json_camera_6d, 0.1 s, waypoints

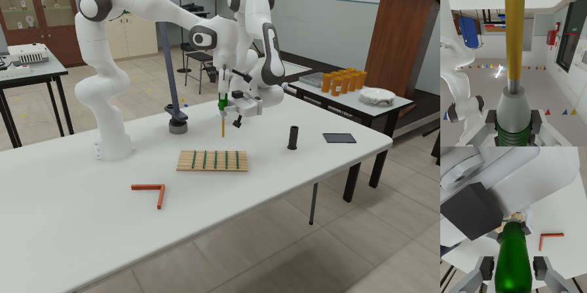R 11 -210 1267, -6 87 49, -2 49 -87, 46. L 14 -161 1296, -88 24 -42, 48 43 -76, 36. Camera 786, 0 -87 -49
{"right": {"position": [0.011, -0.210, 1.267], "rotation": [0.998, 0.060, 0.007, -0.024, 0.489, -0.872], "gripper": 0.046}, "left": {"position": [0.014, -0.161, 1.296], "rotation": [-0.002, 0.870, 0.493, 0.481, 0.433, -0.762], "gripper": 0.036}}

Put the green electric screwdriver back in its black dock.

{"right": {"position": [0.010, -0.210, 1.267], "rotation": [0.998, 0.061, 0.011, -0.020, 0.486, -0.874], "gripper": 0.064}, "left": {"position": [0.015, -0.162, 1.296], "rotation": [-0.005, 0.870, 0.494, 0.480, 0.435, -0.761], "gripper": 0.026}}
